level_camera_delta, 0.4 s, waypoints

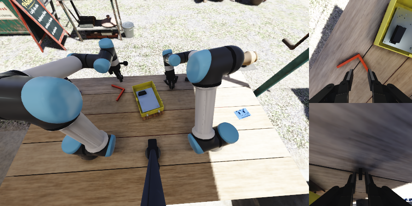R 155 815 643, 21 86 -46, 91 0 42, 21. L -270 677 609, 0 100 0, 63 0 -78, 34. Camera 847, 0 87 50, 100 0 0

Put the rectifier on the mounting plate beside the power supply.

R500500500500500500482 L500500500
